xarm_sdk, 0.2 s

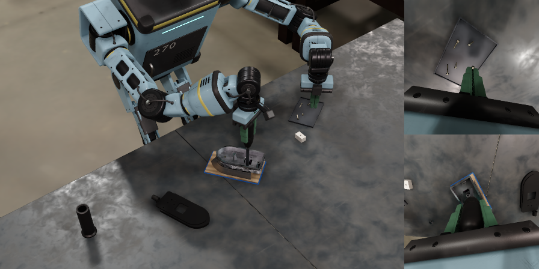R 591 -52 947, 2 0 -100, 34 -94 1, 35. L 501 334 809, 0 -1 -100, 66 75 0, 2. Base. Camera 1573 -868 2164, -61 40 -69, 58 81 -4
right.set_servo_cartesian([591.3, -52.0, 947.4, 179.6, -0.8, 20.0])
right.set_gripper_position(270)
left.set_servo_cartesian([500.6, 334.4, 808.9, -179.9, 0.4, 138.4])
left.set_gripper_position(12)
base.move(0.0, 0.0, 0.0)

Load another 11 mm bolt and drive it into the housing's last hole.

right.set_servo_cartesian([591.1, -51.9, 942.9, 179.7, -0.5, 20.0])
right.set_gripper_position(0)
left.set_servo_cartesian([501.1, 334.3, 808.8, -179.9, 0.4, 138.4])
left.set_gripper_position(0)
